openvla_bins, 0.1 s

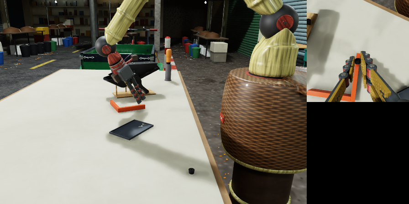R -68 -22 1145, 43 71 55, 56 27 -78, 15. Base. Camera 400, 1 -95 -31

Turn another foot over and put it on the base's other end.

127 129 128 138 133 114 15 128 128 128
